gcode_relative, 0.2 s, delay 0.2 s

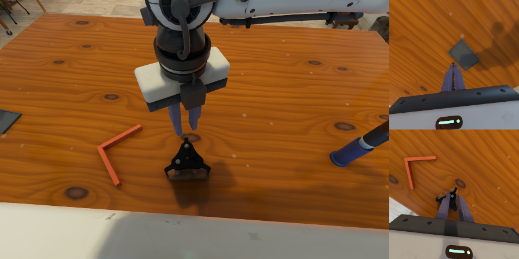R 356 39 133, 6 3 -100, 48 -88 0, 25. L 457 638 89, 17 -5 -98, -71 68 -16, 4. Base. Head 4 57. Camera 140 4 453, 54 4 -84, 6 -100 0

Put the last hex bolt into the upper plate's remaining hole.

T1 G91 G1 X5.3 Y-0.7 Z8.7 A3.9 B-2.1 C-11.3 S24.6
T2 G91 G1 X0.1 Y-47.4 Z8.6 A-5.4 B-0.9 C1.1 S0.0
